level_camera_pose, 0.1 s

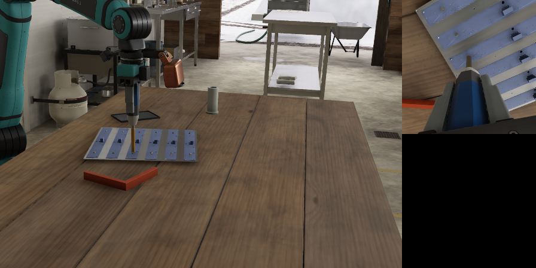R -174 358 1438, 1 100 0, 22 -1 98, 31. Base. Camera 502, 1 29 96, 100 -3 0
R457589610501600500522499598031 B500500500

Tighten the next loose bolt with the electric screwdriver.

R456590610500600501522499597000
